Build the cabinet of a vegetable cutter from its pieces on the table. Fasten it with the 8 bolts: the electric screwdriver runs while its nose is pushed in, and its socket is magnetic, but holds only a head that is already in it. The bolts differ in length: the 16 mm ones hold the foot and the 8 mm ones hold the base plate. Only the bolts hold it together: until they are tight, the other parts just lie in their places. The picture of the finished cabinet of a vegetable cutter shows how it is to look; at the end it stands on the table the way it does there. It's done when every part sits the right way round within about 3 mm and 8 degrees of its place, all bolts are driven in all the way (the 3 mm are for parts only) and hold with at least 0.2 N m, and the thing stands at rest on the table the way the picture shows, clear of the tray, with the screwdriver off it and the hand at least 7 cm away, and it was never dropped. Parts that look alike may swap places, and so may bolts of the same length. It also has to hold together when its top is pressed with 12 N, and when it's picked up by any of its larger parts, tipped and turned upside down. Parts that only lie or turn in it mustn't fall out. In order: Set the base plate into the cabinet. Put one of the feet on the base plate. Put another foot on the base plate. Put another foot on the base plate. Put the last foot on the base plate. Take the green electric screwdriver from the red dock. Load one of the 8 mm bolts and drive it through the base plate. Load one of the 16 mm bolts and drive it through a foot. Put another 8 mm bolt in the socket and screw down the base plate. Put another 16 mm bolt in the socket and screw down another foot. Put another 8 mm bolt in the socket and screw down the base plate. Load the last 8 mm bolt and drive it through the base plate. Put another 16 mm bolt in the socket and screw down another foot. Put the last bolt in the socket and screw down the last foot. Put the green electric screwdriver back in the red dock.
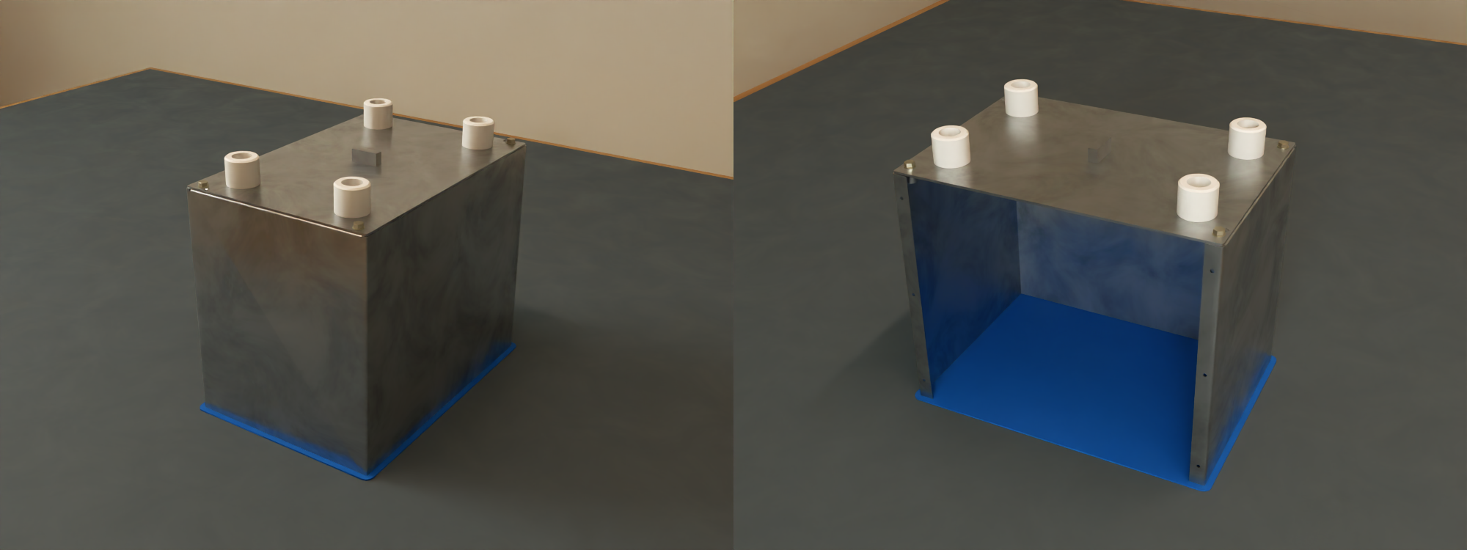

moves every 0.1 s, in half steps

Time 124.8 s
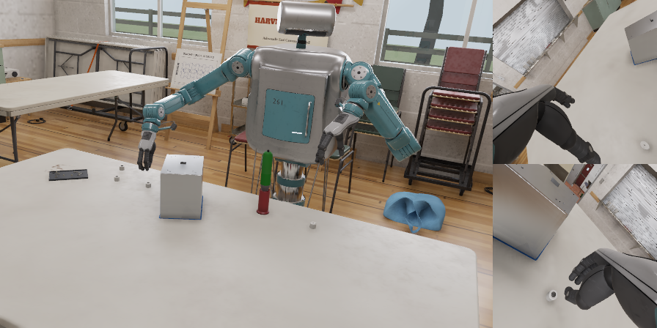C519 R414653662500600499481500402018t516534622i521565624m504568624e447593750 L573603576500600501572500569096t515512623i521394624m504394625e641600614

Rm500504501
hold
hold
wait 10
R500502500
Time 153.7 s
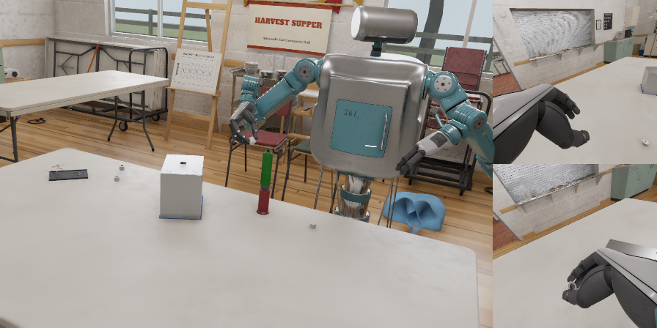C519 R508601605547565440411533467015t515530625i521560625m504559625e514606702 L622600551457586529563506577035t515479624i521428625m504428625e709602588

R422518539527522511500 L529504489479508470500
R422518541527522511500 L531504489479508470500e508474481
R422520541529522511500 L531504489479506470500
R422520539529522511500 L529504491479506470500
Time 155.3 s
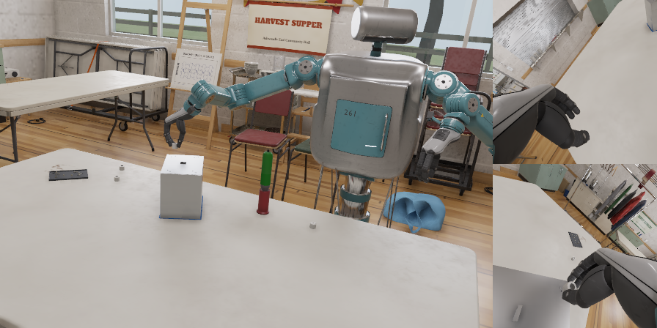C519 R443620639500600495409502541015t515530625i521560625m504559625e497585696 L636603545500600501572500570035t515479624i521428625m504428625e713591581

R485504506506504503500
hold
hold
hold
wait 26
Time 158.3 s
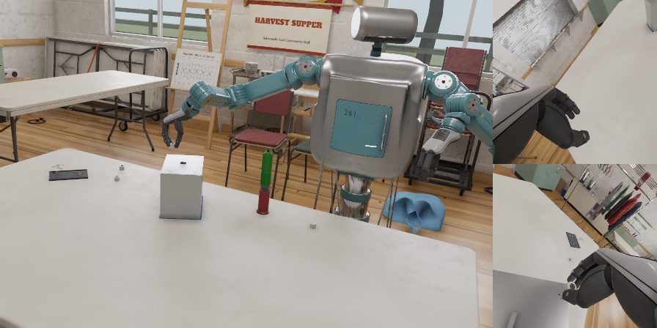C519 R441620640499600498410500543015t515530625i521560625m504559625e497585694 L636603545500600501572500569035t515479624i521428625m504428625e713591581

R500506500
R502524500
R504536500
R502532500
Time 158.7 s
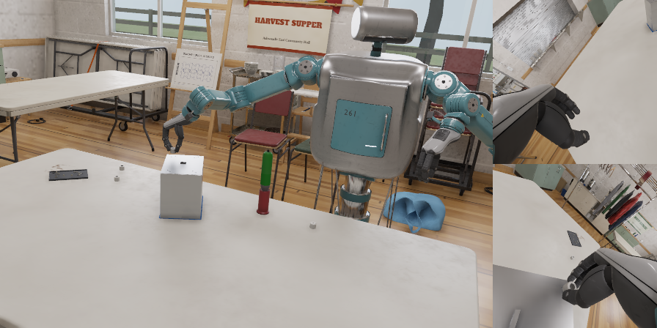C519 R441625640499600498410500543015t515530625i521560625m504559625e498586695 L636603545500600501572500569035t515479624i521428625m504428625e713591581

R502522500
R500514498
R500506496
R502502498
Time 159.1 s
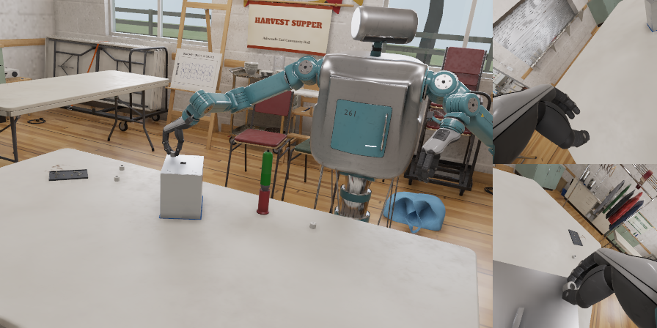C519 R441628639499600498410500543014t515530625i521560625m504559625e499588694 L636603545500600501572500569035t515479624i521428625m504428625e713591581

R504500502
R502500504
R498502504
R496502504
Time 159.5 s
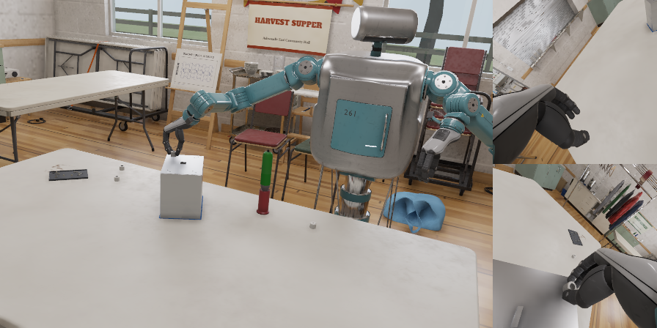C519 R442628640499600498410500543014t515530625i521560625m504559625e499588695 L636603545500600501572500569035t515479624i521428625m504428625e713591581

R496502502502500500500
R498502498
R500502496
hold
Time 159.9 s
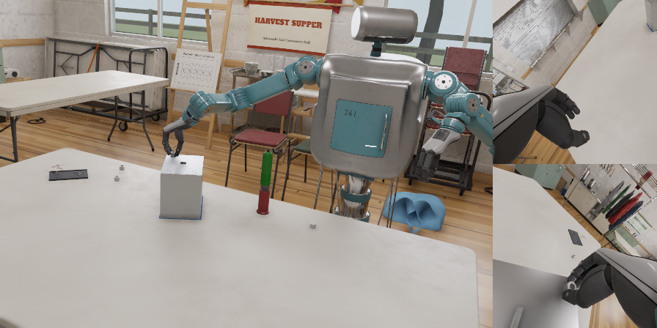C519 R441629640499600499410500543015t515530625i521560625m504559625e499588694 L636603545500600501572500569035t515479624i521428625m504428625e713591581

R502500498
R502500500
R502500502
R500500502
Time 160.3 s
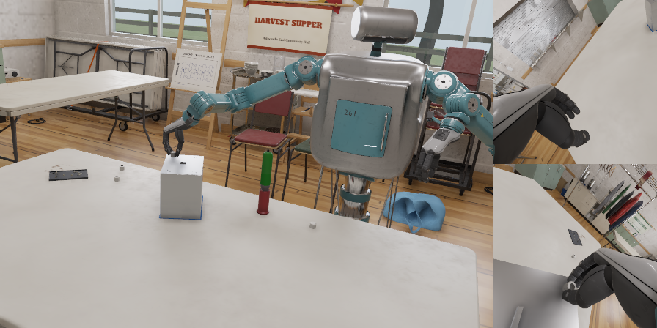C519 R442629640499600499410500543015t515530625i521560625m504559625e499588695 L636603545500600501572500569035t515479624i521428625m504428625e713591581

Rt500507498
hold
hold
R500502500
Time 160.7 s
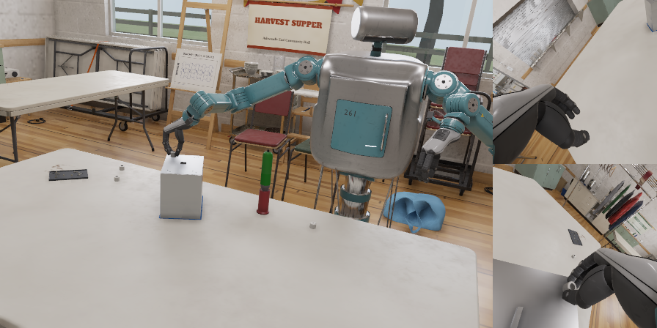C519 R442629640499600499410500543014t515530624i521560625m504559625e499588695 L636603545500600501572500569035t515479624i521428625m504428625e713591581

hold
hold
R500500500
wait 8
Ri500496499
Rt500503500i500498500m500499500
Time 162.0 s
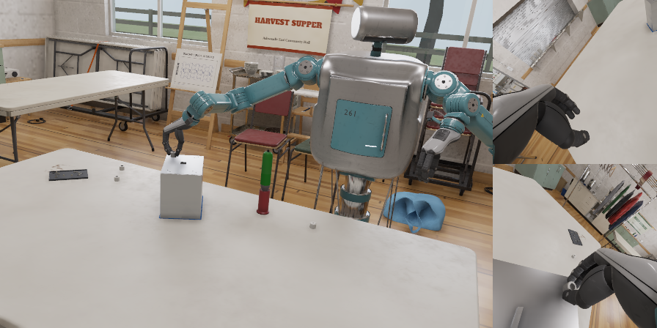C519 R442629640499600499410500543014t515530624i521560626m504559625e499588694 L636603545500600501572500569035t515479624i521428625m504428625e713591581

Rt500499500i499500500m500501500
Ri500501500
Rt500498500i500502500m500502500
Rt500498500i500502500m500502500
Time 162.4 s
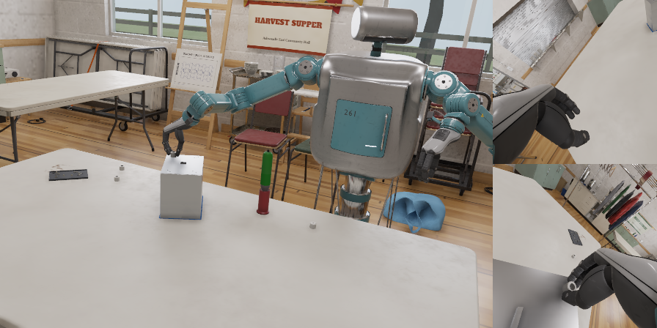C519 R442629640499600499410500543017t515528625i521561626m504560625e499588694 L636603545500600501572500569035t515479624i521428625m504428625e713591581

Rt500497500i500503500m500504500
Rt500493500i500509500m500510500
Rt500496500
hold
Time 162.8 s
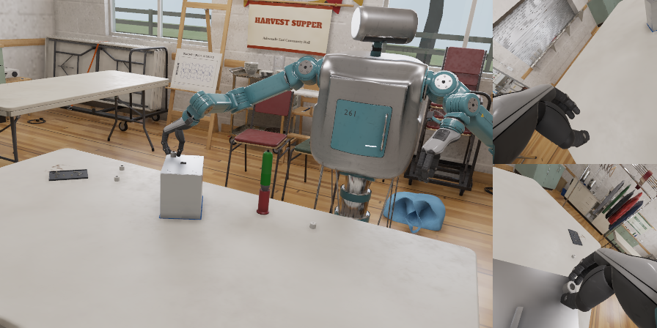C519 R442629640499600499410500543029t515523625i521567626m504567625e499588694 L636603545500600501572500569035t515479624i521428625m504428625e713591581

hold
hold
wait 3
R500496500
R500490500
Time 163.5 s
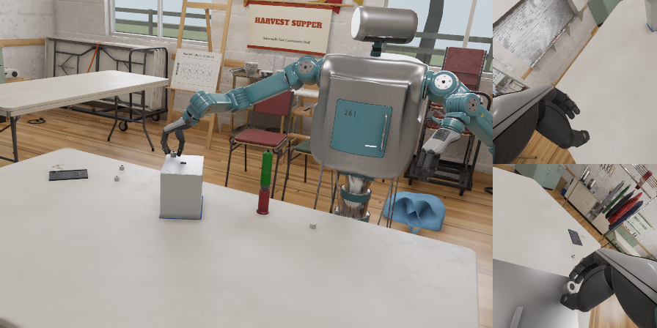C519 R442628640499600499410500543034t515523625i521571626m504571626e499588694 L636603545500600501572500569035t515479624i521428625m504428625e713591581

R500480500
R500468500e492484501
R500458500
R500452500
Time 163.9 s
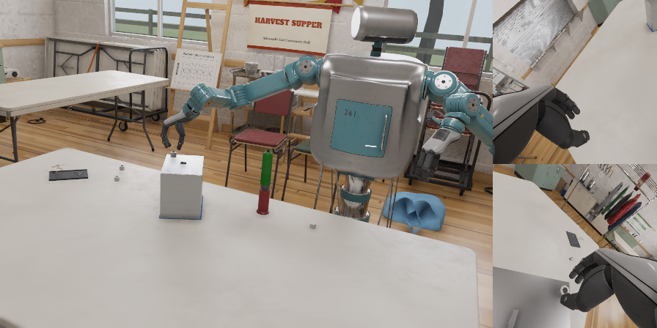C519 R442621640499600499410500543034t515523625i521571626m504571626e497585695 L636603545500600501572500569035t515479624i521428625m504428625e713590581

R500456500
R500468500
R500482500
hold
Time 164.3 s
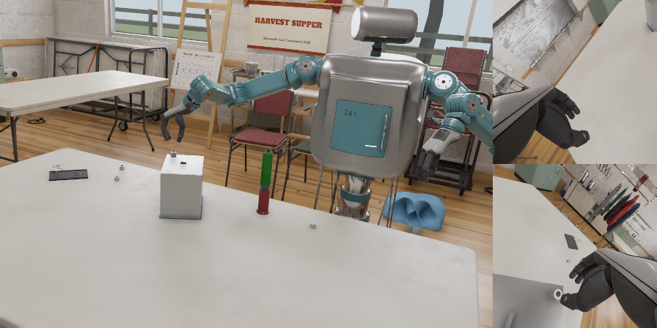C519 R442615640499600499410500543034t515523625i521571626m504571626e496583694 L636603545500600501572500569035t515479624i521428625m504428625e713591581

hold
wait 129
L492506505500504500500
L474520519500510500500
L455534531500518500500
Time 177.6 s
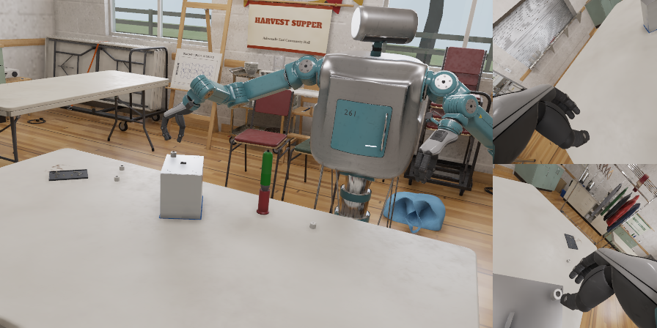C519 R442615640499600499410500543034t515523625i521571626m504571626e496583694 L634605547500600501574500567035t515479624i521428625m504428625e712592581

L442544541500524500500
L435548545500528500500
L433550548500528500500
L435550547500528500500
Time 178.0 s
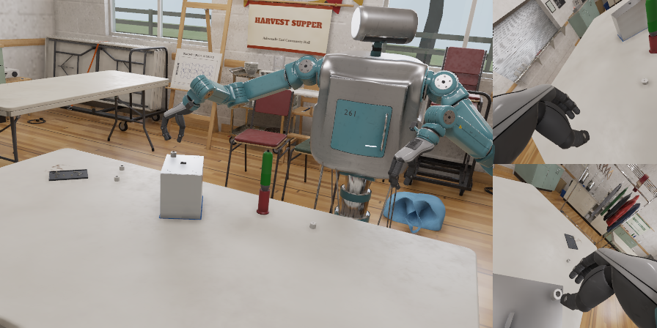C519 R442615640499600499410500543034t515523625i521571626m504571626e496583694 L621615556500600501586499552035t515479624i521428625m504428625e704599582

L435550547500528500500
L433550548500528500500
L433550548500528502500
L433550548500528502500
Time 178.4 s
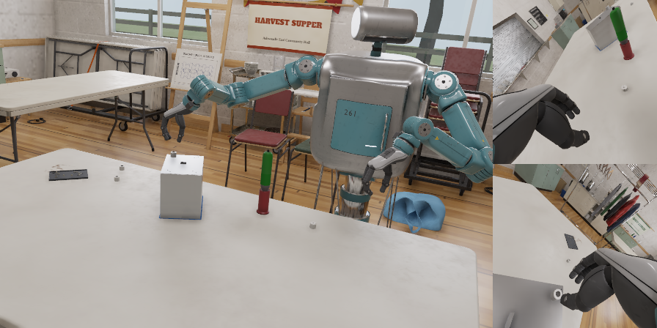C519 R442615640499600499410500543034t515523625i521571626m504571626e496583694 L608624565501600501594499535035t515479624i521428625m504428625e694605583

L433550550500528500500
L433550550500528500500
L433550548500528502500
L433550546500528502500
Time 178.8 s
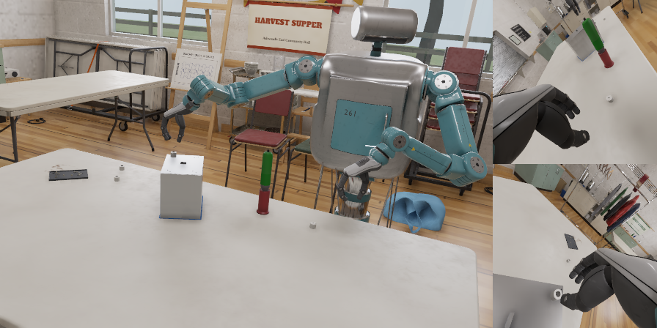C519 R442615640499600499410500543034t515523625i521571626m504571626e496583694 L592636577500600501599500512035t515479624i521428625m504428625e683610585

L433548548500528502500
L433548548500528500500
L433548548500528500500
L438544543500524502500
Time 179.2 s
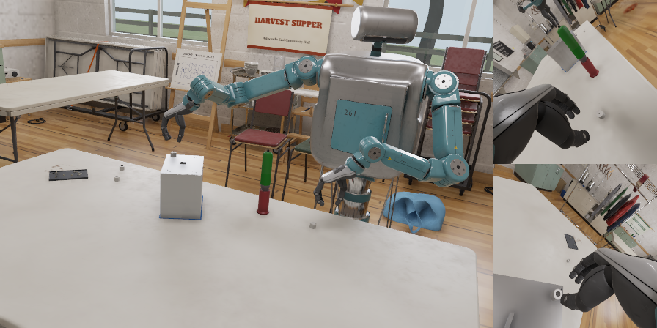C519 R442615640499600499410500543034t515523625i521571626m504571626e496583694 L577647587501600501600499491035t515479624i521428625m504428625e670613588

L450538536498520502500
L466526524498514502500
L485512512
L496502502500502500500
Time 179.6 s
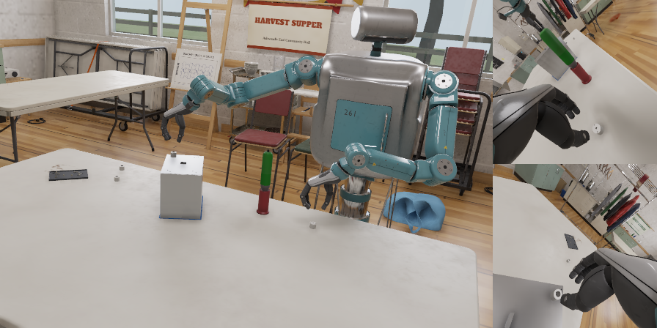C519 R441615640499600499410500543034t515523625i521571626m504571626e496583694 L570653592500600501598500481035t515479624i521428625m504428625e663614590

L500500500
hold
hold
hold
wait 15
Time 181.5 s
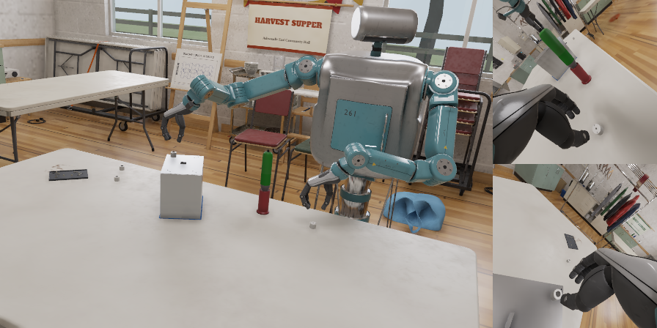C519 R442615640499600499410500543034t515523625i521571626m504571626e496583694 L570653592500600501598500481035t515479624i521428625m504428625e663613589

L500512502
L500532504
L503546506
L503550506
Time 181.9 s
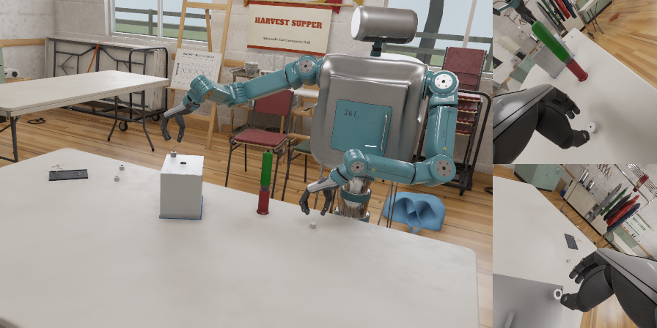C519 R442615640499600499410500543034t515523625i521571626m504571626e496583694 L570660593500600501598500481035t515479624i521428625m504428625e664615591

L501548506
L498540504
L498530502
L500528500
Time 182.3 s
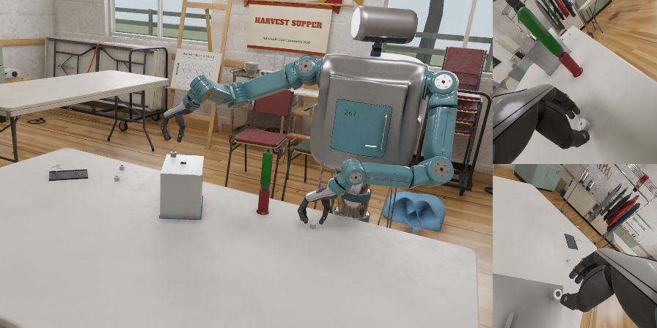C519 R442615640499600499410500543034t515523625i521571626m504571626e496583694 L570668594500600501598500481035t515479624i521428625m504428625e664616594

L502522500
L500510500
hold
hold
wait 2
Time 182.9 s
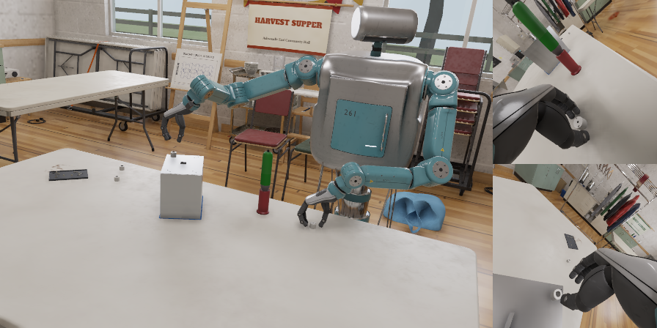C519 R442615640499600499410500543034t515523625i521571626m504571626e496583694 L570670594500600501598500481035t515479624i521428625m504428625e663617595

hold
Lt500495500i500505500m500505500
hold
Lt500495500i500505500m500505500
Lt500496500i500505500m500505500
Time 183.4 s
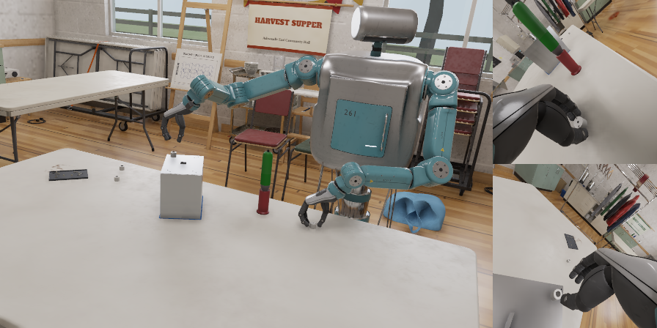C519 R442615640499600499410500543034t515523625i521571626m504571626e496583694 L570670594500600501598500481025t515473624i521434625m504433625e664617595

Lt500496500i500505500m500505500
Lt500496500i500505500m500505500
Lt500496500i500505500m500505500
Lt500501500i501500500m500505500
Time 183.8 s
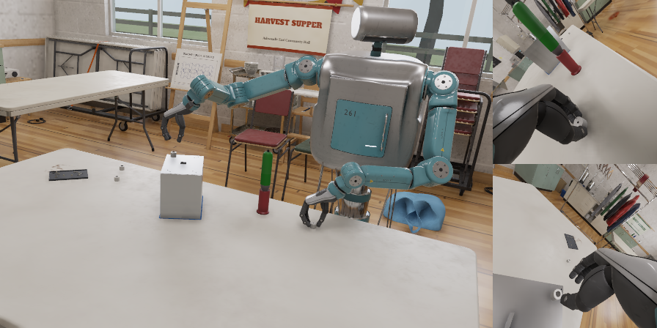C519 R442615640499600499410500543034t515523625i521571626m504571626e496583694 L570670594500600501598500481017t515470625i521438626m504439625e664617595

Lt500501500m500505500
Lt500497499i500503499m500500499
Lt501491498i499506499m500500499
hold
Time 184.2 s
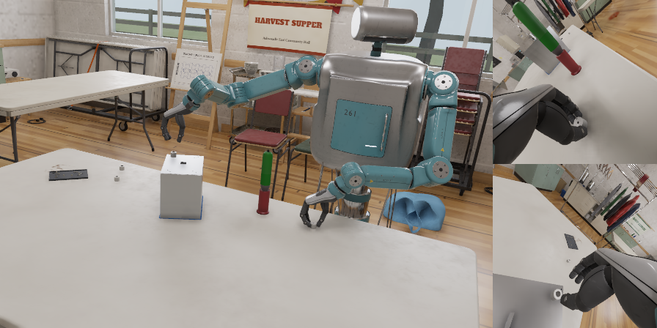C519 R442615640499600499410500543034t515523625i521571626m504571626e496583694 L570670594500600501598500481016t515470624i521439626m504440625e664617595

Lt500493499
Lt500494499
hold
hold
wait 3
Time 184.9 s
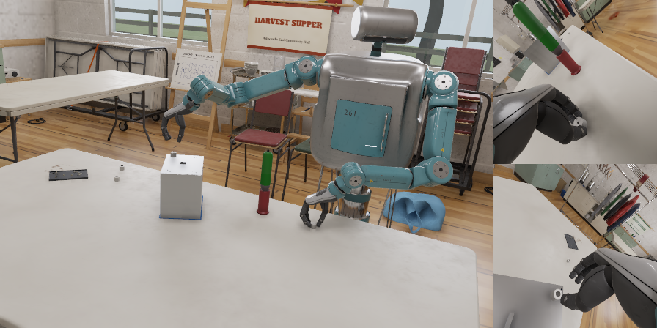C519 R442615640499600499410500543034t515523625i521571626m504571626e496583694 L570670594500600501598500481015t515470625i521439626m504440625e664617595

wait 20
Li500505498
hold
hold
hold
hold
hold
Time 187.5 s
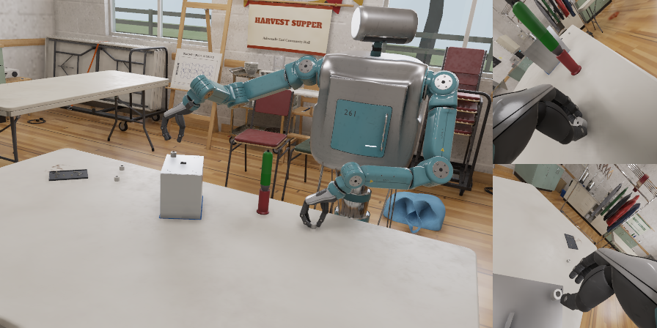C519 R442615640499600499410500543034t515523625i521571626m504571626e496583694 L570670594500600501598500481015t515470625i521439625m504440625e664617595

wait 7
Lm500501500
hold
R506498495498500498500t500499500i500501500m500501500 L500494500
R527494487491496491500 L500474500
R546490477484492484500 L500452498502500502500
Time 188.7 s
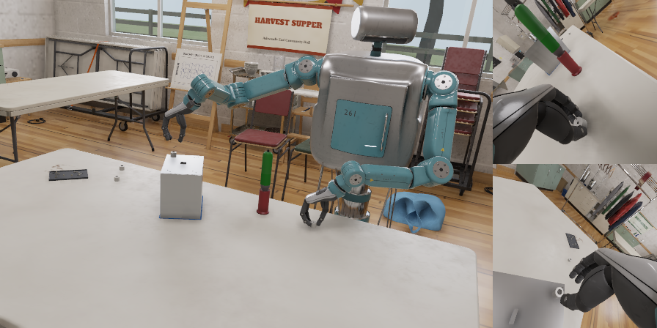C519 R443615639500600497410501543034t515522625i521571626m504572626e496583694 L570669594500600501598500481015t515470625i521439625m504440625e664616594

R559486469480490480500e503504512 L499438494507498509500
R567486466475488477500e500496516 L499434490514496517500
R571486466475488475500e496484521 L499438488519494522500
R570484464475488475500e494478521 L496444486521492526500
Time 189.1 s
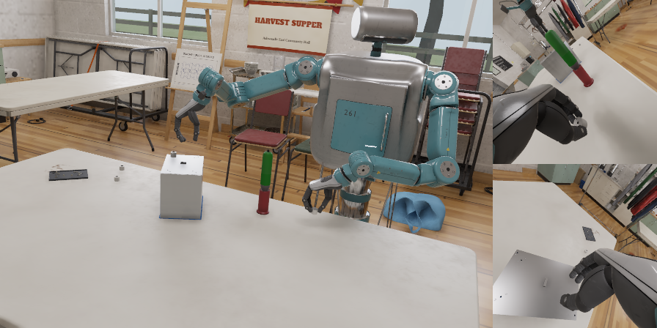C519 R456612632516597482408521533035t515522625i521572626m504572626e497582698 L569656593491599508598510483015t515470625i521439625m504440625e668615591

R570484464475488475500e494476521 L496448484523492530500
R570486464475488475500e494474523 L496450482525492529500
R568486462475488475500e498484516 L494448483523492530500
R568486462475488473500 L496450484523492530500
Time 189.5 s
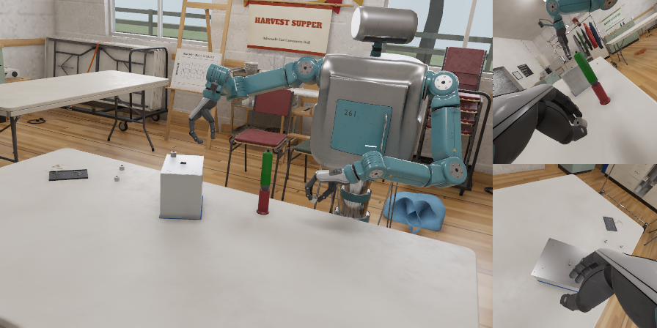C519 R472608624535588468411542520035t515522625i521572626m504572626e496578702 L567644590470593523594532492015t515470625i521439625m504440625e673616592

R568486462475488473500 L496450486523492530500t501494499
R570488462475488475500 L496450484523492530500
R570488462475488475500 L496452484523492530500
R570488462475488475500 L494452485523492530500
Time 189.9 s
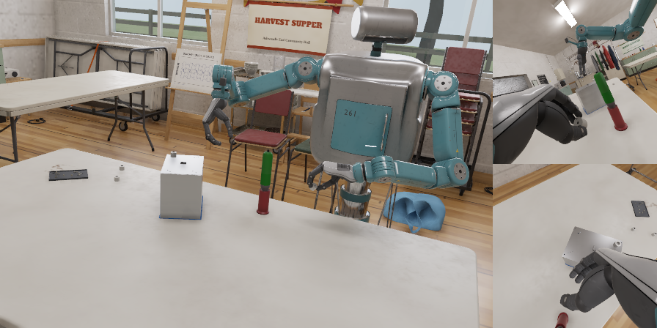C519 R488605615553573457420560503035t515522625i521572626m504572626e498584701 L566632587449578536585552505015t515470625i521439625m504440625e676617594

R570490464475488475500 L494452487523492530500
R570490462475488475500 L494450487523492530500
R572490460475488475500 L494452487523492530500
R572490460475488477500 L492454487523492528500
